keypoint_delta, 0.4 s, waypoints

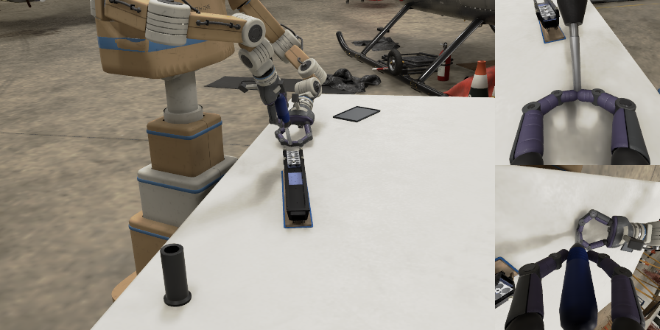R 72 447 1472, 28 85 45, 31 -52 80, 26, tips 0 -21 145, 0 21 146. L 95 552 1525, -31 50 -81, -93 0 36, 0, tips 0 7 129, 0 -6 130. Base. Camera 558, -2 37 93, 100 6 0

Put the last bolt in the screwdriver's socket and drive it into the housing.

R500502501503492512494508489t500516494i500476490 L499500499501499499501499499t500498500i500509493 B500500500
